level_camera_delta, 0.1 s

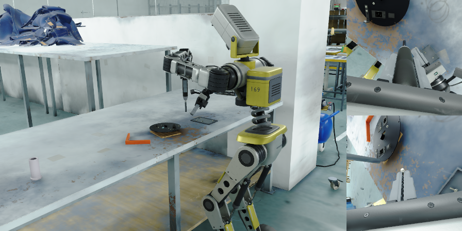R 103 577 2083, -56 62 -55, -10 61 79, 2. L 61 418 2035, 1 100 0, 14 -1 99, 30. Base. Camera 649, -1 27 96, 100 3 0

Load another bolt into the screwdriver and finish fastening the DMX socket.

R494504493517475533498 L500499500500500500490 B500500500
